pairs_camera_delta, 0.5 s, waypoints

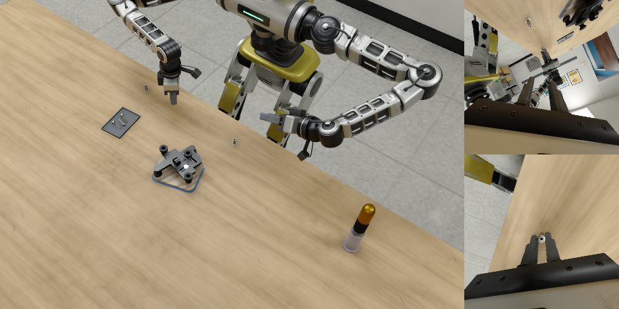R -199 -192 1618, -3 60 80, 5 80 -60, 15. L 105 -110 1388, -76 -26 60, -62 1 -78, 29. Base. Camera 1228, 2 -60 -80

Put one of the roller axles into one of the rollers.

R: position x=+15 y=+13 z=-70 rotation rx=-3.4 ry=-1.8 rz=-1.6 grip=-6 | L: position x=+0 y=+0 z=+0 rotation rx=+0.0 ry=+0.0 rz=+0.1 | base forward=+0 left=+0 turn_left=+0.0
